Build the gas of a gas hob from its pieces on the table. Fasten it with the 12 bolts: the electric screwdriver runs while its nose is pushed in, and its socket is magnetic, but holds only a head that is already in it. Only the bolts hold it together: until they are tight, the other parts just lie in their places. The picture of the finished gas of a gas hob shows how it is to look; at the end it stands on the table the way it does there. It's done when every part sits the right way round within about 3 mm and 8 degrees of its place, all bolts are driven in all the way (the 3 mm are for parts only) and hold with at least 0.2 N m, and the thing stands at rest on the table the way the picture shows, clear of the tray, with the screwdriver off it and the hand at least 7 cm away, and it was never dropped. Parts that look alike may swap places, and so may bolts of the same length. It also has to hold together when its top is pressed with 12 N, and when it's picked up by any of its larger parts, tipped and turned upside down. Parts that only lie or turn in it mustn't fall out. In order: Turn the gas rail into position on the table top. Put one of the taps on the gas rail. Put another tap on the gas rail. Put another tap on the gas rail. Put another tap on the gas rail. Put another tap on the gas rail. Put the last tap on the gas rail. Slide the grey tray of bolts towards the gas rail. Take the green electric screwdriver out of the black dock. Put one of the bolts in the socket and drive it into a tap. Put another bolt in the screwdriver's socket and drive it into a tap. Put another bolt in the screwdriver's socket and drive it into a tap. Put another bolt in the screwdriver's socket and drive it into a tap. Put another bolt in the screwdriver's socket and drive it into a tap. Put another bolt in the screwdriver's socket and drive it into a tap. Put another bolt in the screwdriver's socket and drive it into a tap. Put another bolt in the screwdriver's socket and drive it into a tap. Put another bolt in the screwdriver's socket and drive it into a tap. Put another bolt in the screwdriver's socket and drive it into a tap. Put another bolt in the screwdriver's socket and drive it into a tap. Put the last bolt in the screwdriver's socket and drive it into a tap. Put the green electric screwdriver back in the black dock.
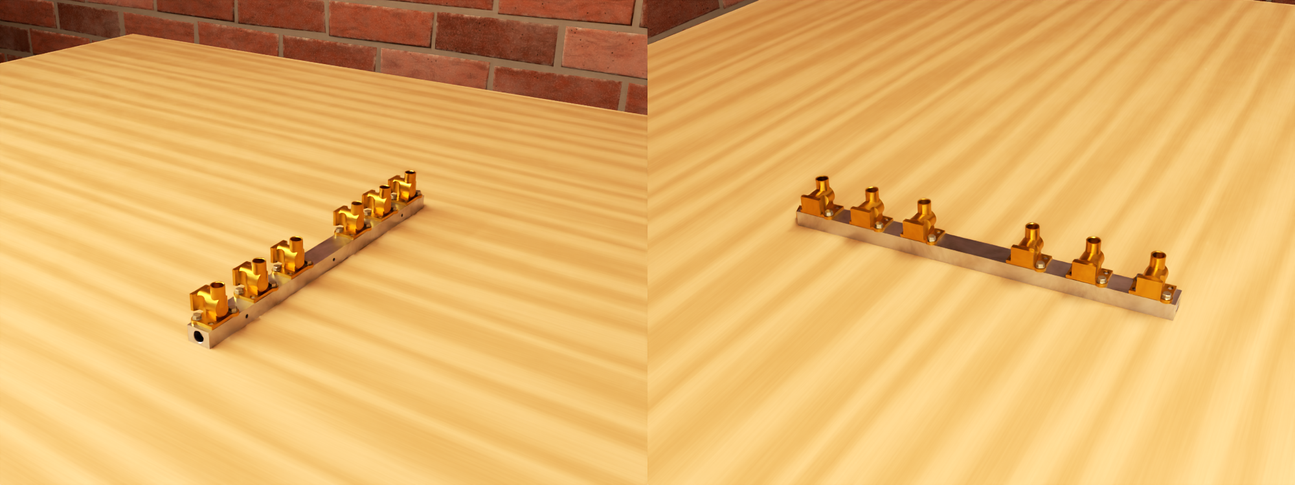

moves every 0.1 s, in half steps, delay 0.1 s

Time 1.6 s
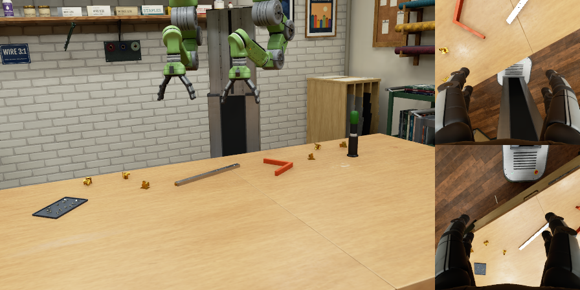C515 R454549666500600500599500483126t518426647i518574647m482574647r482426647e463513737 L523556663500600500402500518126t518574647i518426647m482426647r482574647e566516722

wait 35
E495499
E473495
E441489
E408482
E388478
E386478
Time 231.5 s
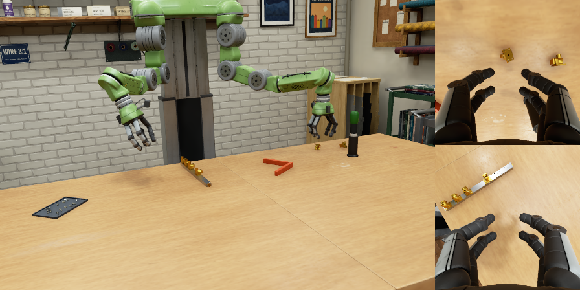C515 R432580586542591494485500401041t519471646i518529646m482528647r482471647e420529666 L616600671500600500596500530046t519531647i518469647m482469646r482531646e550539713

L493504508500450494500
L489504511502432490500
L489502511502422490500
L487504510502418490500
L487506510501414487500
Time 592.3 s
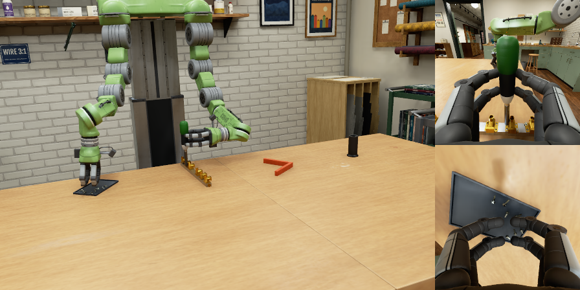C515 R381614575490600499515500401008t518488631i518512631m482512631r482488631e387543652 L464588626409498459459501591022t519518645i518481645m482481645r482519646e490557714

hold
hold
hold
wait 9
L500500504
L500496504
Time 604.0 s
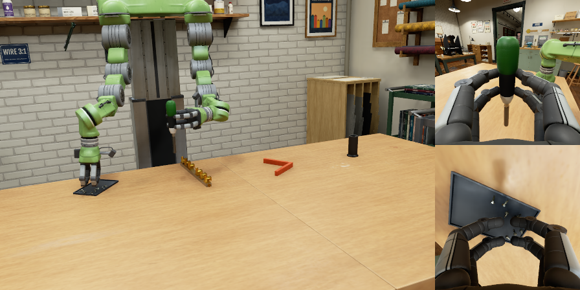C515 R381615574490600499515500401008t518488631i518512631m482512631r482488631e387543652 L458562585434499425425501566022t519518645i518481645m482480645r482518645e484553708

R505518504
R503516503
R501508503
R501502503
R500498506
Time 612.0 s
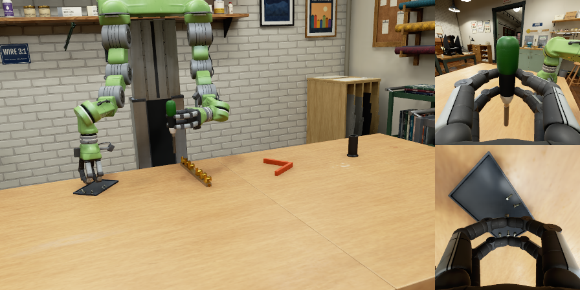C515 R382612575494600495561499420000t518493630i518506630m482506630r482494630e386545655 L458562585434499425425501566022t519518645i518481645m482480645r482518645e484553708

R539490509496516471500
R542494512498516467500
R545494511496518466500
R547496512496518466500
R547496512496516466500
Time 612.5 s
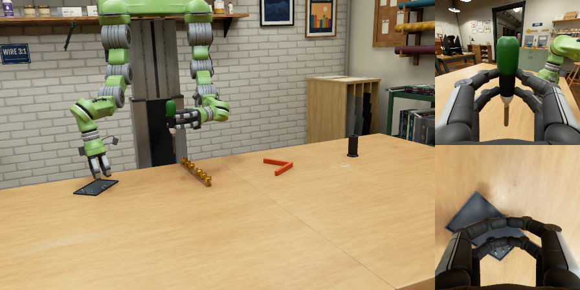C515 R393610577520597491545482413000t518493630i518506630m482506630r482494630e385545659 L458562585434499425425501566022t519518645i518481645m482480645r482518645e484553708

R547496512498516467500
R545494511498516467500
R544494509499518465500
R544494509499516465500
R545494511500514466500
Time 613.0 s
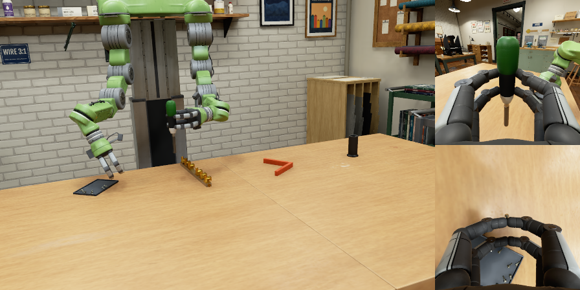C515 R407609579549586483522469407000t518493630i518506630m482506630r482494630e384548666 L458562585434499425425501566022t519518645i518481645m482480645r482518645e484553708

R544494513500514466500
R544494513500514466500
R544494513501514464500
R545496511503512465500
R545496511506512464500t500504498
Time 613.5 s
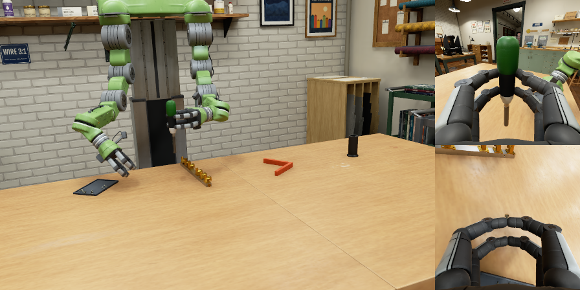C515 R419607581568569478502467406000t518493630i518506630m482506630r482494630e384551671 L458562585434499425425501566022t519518645i518481645m482480645r482518645e484553708

R545496511506510464500
R544496513506510464500i500493495
R546496514506508464500
R548496514506508464500
R547496512506506464500
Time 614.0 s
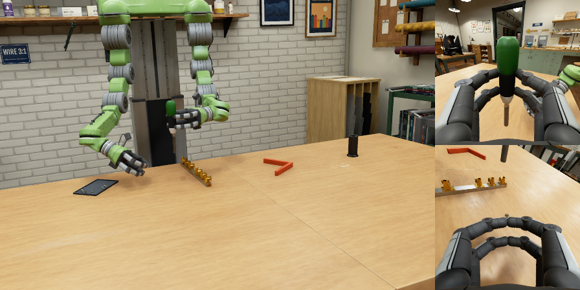C515 R431606583585546474485475404000t518493630i518506630m482506630r482494630e384553673 L458562585434499425425501566022t519518645i518481645m482480645r482518645e484553708

R545496511507506464500
R545496511507506464500
R548496510507508464500
R548496510507506464500
R548496508507506466500
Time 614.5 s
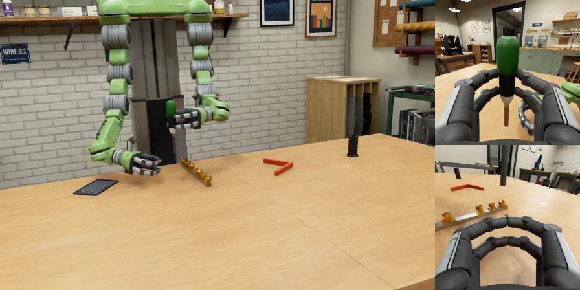C515 R444605586594519471473489404000t518494630i518506630m482506630r482494630e386556672 L458562585434499425425501566022t519518645i518481645m482480645r482518645e484553708

R550496504506506468500
R549494502505504476500
R545492496502502488500
R536490495
R527492496
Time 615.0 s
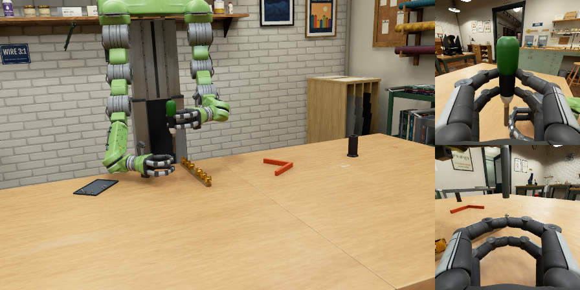C515 R456603585595501469469499405000t518494630i518506630m482506630r482494630e390556667 L458562585434499425425501566022t519518645i518481645m482480645r482518645e484553708

R516494498
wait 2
Lm500544473
hold
R499498504501500498500
hold
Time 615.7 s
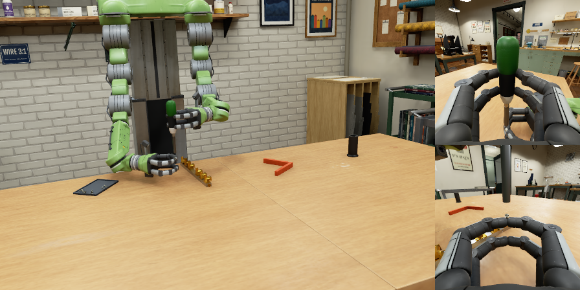C515 R459602584595501468468499405000t518494630i518506630m482506630r482494630e391556666 L458562585434499425425501566022t519518645i518481645m482481645r482518645e484553708

hold
hold
R501498503
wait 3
R499492502
R499482502
R499478504
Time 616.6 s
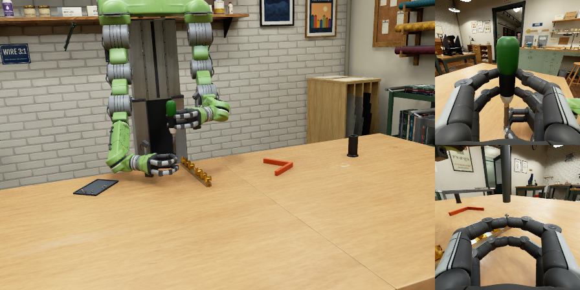C515 R459602584595500469469500405000t518494630i518506630m482506630r482494630e391556666 L458562585434499425425501566022t519518645i518481645m482481645r482518645e484553708

R500480504
R500484504
R502486501
R502488501
R502490501
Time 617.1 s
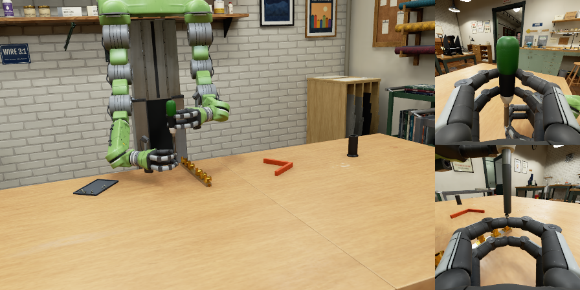C515 R459598585595500468468500405000t518494630i518506630m482506630r482494630e391556669 L458562585434499425425501566022t519518645i518481645m482481645r482518645e484553708

R502490501
R504492501
R503494503
R500496504
R499496504 Lt499469483
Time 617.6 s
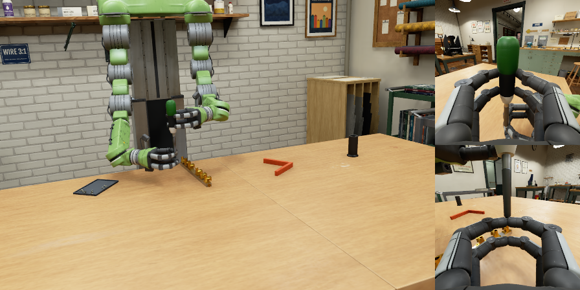C515 R460596584595500468468500405000t518493630i518506630m482506630r482494630e391556670 L458561585434499425425501566022t519518645i518481645m482480645r482518645e484553708

R497496501
R498496499
R499496497 Lt500469483
Lm500544472
R502494501
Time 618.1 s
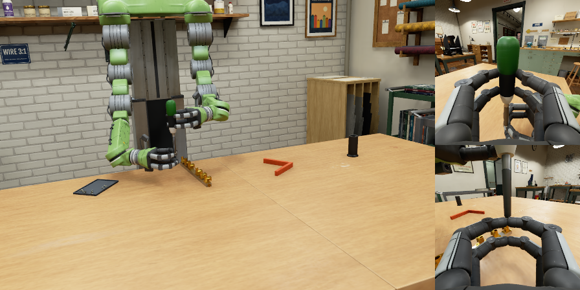C515 R459597584595500469469500405000t518493630i518506630m482506630r482494630e391556670 L458561585434499425425501566022t518518645i518481645m482480645r482518645e484553708

hold
R499498504
hold
hold
hold
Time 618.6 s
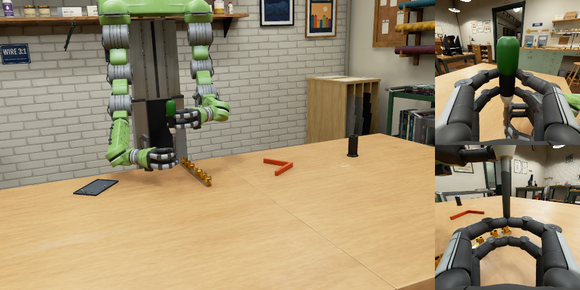C515 R459596584595500468468500405000t518493630i518506630m482506630r482494630e391556670 L458562585434499425425501566022t519518645i518481645m482480645r482518645e484553708

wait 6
R499496502t500506496i500490493m500489493r500511493
R500492504t500512492i500481486m500480486r500520486
R500488504t500518485i500473476m500472476r500528476
R500486504r500528475
R499486502t500518485i500471475m500472476r500528476
R499490502
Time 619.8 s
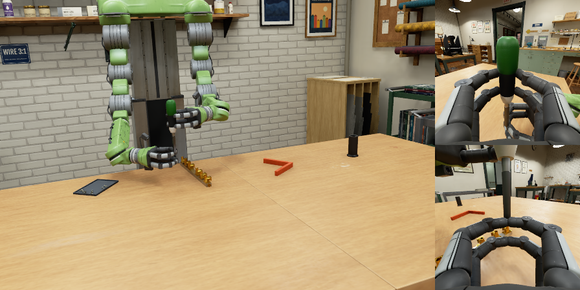C515 R459595585595500468468500405000t518494630i518507630m482505630r482495630e391556671 L458561585434498425425501566022t519518645i518481645m482481645r482519645e484553708

R500492500
Lm500543473
hold
R501498503
R499500502t501519484i500474476r500529475
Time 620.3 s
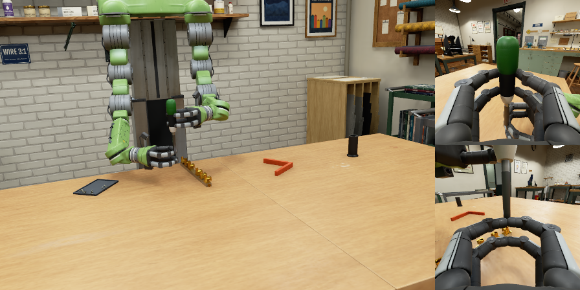C515 R459595584595500468468500405000t518495630i518504630m482505630r482495630e391556671 L458561585435498424424501565022t519518645i518481645m482481645r482518645e484553708

R499500502t501518486i500474477m500471476
R499500502
Rt500517486i500475477m500472476r500528476
Rt500515488i500477481m500474480r500526480
Rt500513490i500480484m500477483r500523483
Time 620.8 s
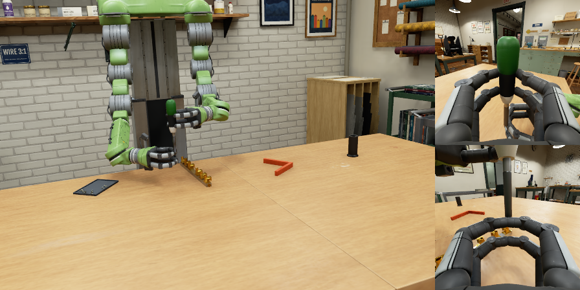C515 R459595584595500468468500405000t518496630i518504630m482505630r482495630e391556671 L458561585434498425425501566022t519518645i518481645m482481645r482518645e484553708

Rt500511491i500482486m500480485r500520485
Rt500512491m500479485
Rt500514490i500479483m500476482r500524482 Li499543473
Rt500514489m500476481r500524481 Li499543473r499456471
Rt500513490i500480484m500478483r500522483 Li499543473m499544473r499456471
Rt500512491i500481485m500479484r500521484 Li499543473m499544473r499456471
Rt500506495i500488491m500487490r500513490 Li499543473m499544473r499456471
Rt500495499i500502498m500501497r500499497 Lm499544473r499456471
Rt500488502i500511501m500510500r500490500 Lm499544473r499456471
Ri500512501m500511501r500489501 Lm499544473r499456471
Rt500493501i500512502 Lm499544473r499456471
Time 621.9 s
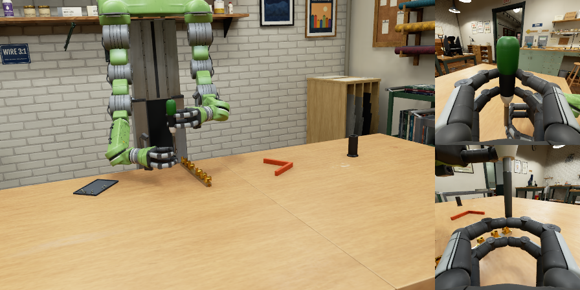C515 R459595584595500468468500405000t518491629i518506629m482507629r482493629e391556671 L458561585434498425425501566022t519518645i518481645m482481645r482518645e484553708

Ri500509502m500504501r500496501 Lm499544473r499456471
Ri500504500 Li499543473m499544473r499456471
R500504506t500498500m500502500r500498500 Lm499544473r499456471
R495512507t500493501i500505500m500507500r500493500 Lm499544473r499456471
R491522507t500498500i500501500m500503500r500497500 Lm499544473r499456471
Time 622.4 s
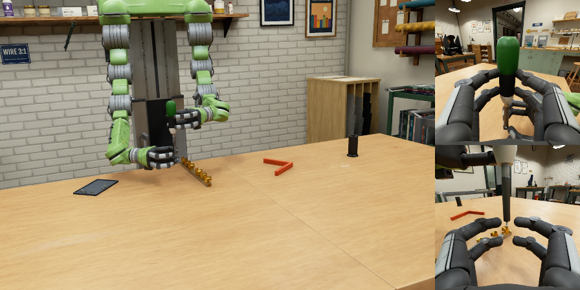C515 R459596585595500468468500405019t518483631i518518630m482517631r482483631e391557671 L458562585434499425425501566022t518518645i518481645m482481645r482518645e484553708

R489524506t500494500i500506500m500507500r500493500 Lm499544473r499456471
R492520505t500493500i500508500m500508500r500492500 Li499543474m499544473r499456471
R494510504 Li499543474m499544473r499456471
R499502504 Li499543473m499544473r499456471
Li499543473m499544473r499456471
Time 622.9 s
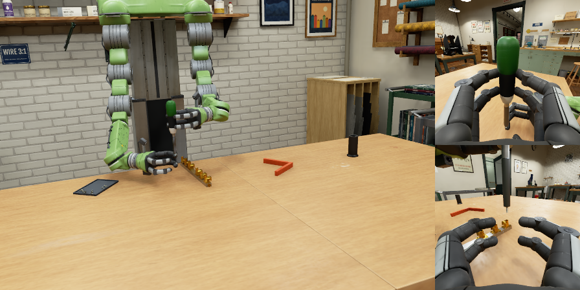C515 R457600585595500468468500405036t518474631i518526631m482526631r482474631e390557669 L458562585434499425425501566022t518518645i518481645m482481645r482518645e484553708

Li499543473m499544473r499456471
Li499543474m499544473r499456471
Li499543474m499544473r499456471
Li499543473m499544472r499456471
Li499543473m499544473r499456471
Li499543473m499544473r499456471
Li499543474m499544473r499456471
Li499543474m499544473r499456471
Li499543473m499544472r499456471
Li499543473m499544472r499456471
Li499543473m499544473r499456471
Li499543474m499544473r499456471
Li499543474m499544473r499456471
Li499543473m499544472r499456471
Li499543473m499544472r499456471
Li499543473m499544472r499456471
Li499543474m499544473r499456471
Li499543474m499544473r499456471
Li499543473m499544472r499456471
Li499543473m499544472r499456471
Li499543473m499544472r499456471
Li499543474m499544473r499456471
Li499543474m499544473r499456471
Li499543473m499544472r499456471
Li499543473m499544472r499456471
Li499543473m499544472r499456471
Li499543473m499544472r499456471
Li499543473m499544472r499456471
Li499543473m499544472r499456471
Li499543473m499544472r499456471
Li499543473m499544472r499456471
Li499543473m499544472r499456471
Li499543473m499544472r499456471
Li499543473m499544472r499456471
Li498543473m499544472r499456471
Li498543473m498544472r499456471
Li498543473m498544472r498456471
Li498543473m498544472r498456471
Li498543473m498544472r498456471
Li498543473m498544472r498456471
Li498543473m498544472r498456471
R496498505 L501498509i498543473m498544472r498456471
R486500508 L503502520498504499500i498543473m498544472r498456471
R477500510 L508504535496510499500i498543473m498544472r498456471
R470498510 L514508553496516499500i498543473m498544472r498456471
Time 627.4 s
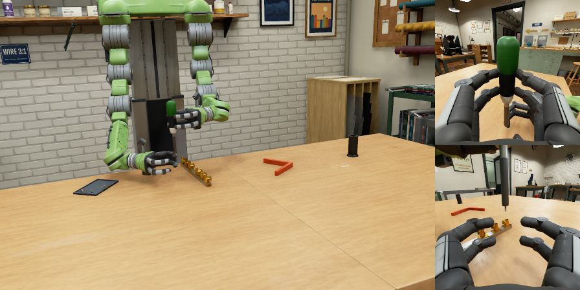C515 R456601586595500469469500405040t518472631i518528631m482528631r482472631e390557669 L459562587434499425425501566022t518518645i518481645m482481645r482518645e484553709

R471498508495500502500t500501500i500498500m500499500r500501500 L517508567495522496500i498543473m498544472r498456471
R479498505487496512500 L518510576495524496500i498543473m498544472r498456471
R480500501474492522500t500505500i500495500m500495500r500505500 L516512579493526495500i498543473m498544472r498456471
R474500496461488534500t500506498i500493497m500493497r500507497 L516512581493526495500i498543473m498544472r498456471
R465500495448484544500t500511495i500486493m500485493r500515493 L516512581495526496500i498543473m498544472r498456471
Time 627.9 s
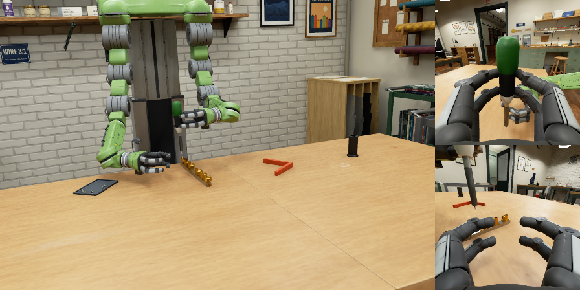C515 R449601587596505471472488405036t518474631i518526631m482526631r482474631e388557671 L462565604421498438438507578022t518518645i518481645m482481645r482518645e486555715

R458500497442480550500t500516491i500478487m500477487r500523487 L520510581494526498500i498543473m498544472r498456471
R456500498438478553500t500514493i500480489m500480489r500520489 L520516574493526497500i498543473m498544472r498456471
R455502495438476553500t500514494i500482491m500482491r500518491 L515528560494520498500i498543473m498544472r498456471
R457502494441472552500t500508500i500492500m500491499r500509499 L509538542496514499500i498543473m498544472r498456471
R460502493442468550500t500511497i500488497m500486495r500515495 L503544520i498543473m498544472r498456471
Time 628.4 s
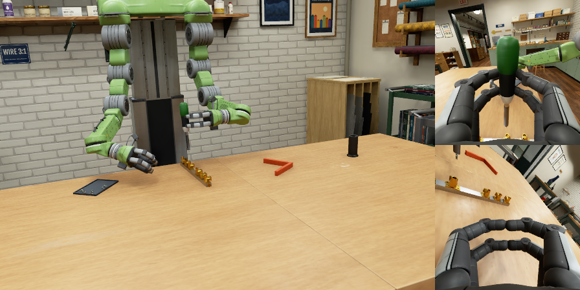C515 R437603586590537478510432427000t518492624i518505621m482506622r482494622e385556673 L467571624410498456456513589022t518518645i518481645m482481645r482518645e488556719

R462502494444462549500t500510497i500488496m500487495r500513495 L500542506500504500500i498543473m498544472r498456471
R460500493447458548500t500494505i500507506m500506506r500494506 L497532501i498543473m498544472r498456471
R458498492451456548500 L499518502i498543473m498544472r498456471
R458500497457454545500 L499506504t501469482i498543473m498544472r498456471
R460500497459452544500 Li498543473m498544472r498456471
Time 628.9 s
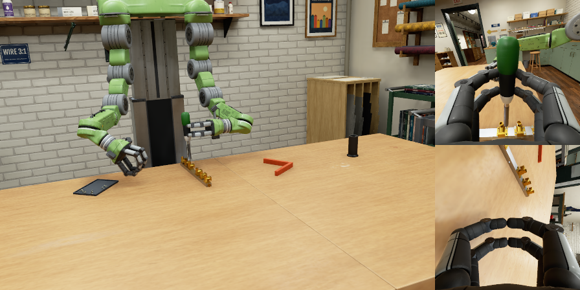C515 R427604584577562482556422472002t518490629i518509628m482509629r482491629e385555671 L467579626409498459459513590022t518518645i518481645m482481645r482518645e489557716

R462502498460448542500i500501501 Lt501469483i498543474m498543473r498456471
R460500497462442543500 Lt500469483i498544473m498543472r498456471
R461500496466438543500 Li498544473m498544472r498456471
R460502493469434542500 Li498544473m498544472r498456471
R458504492473432541500 Li498544473m498543472r498456471
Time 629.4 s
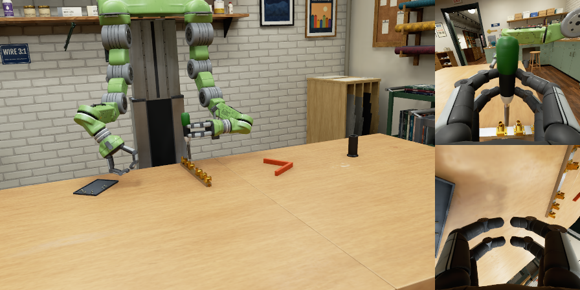C515 R416605582555583489580450533009t518487631i518512631m482512630r482488630e385553666 L467580626409499459459513590022t519518645i518480645m482481645r482519645e489557717

R457504494476428540500 Li498544473m498543472r498456471
R457502494480428540500 Li498544473m498544472r498456471
R459500495483428538500 L501498503i498544473m498544472r498456471
R464498494485430537500 Li498544473m498544472r498456471
R471508497488440532500 Li498544473m498543472r498456471
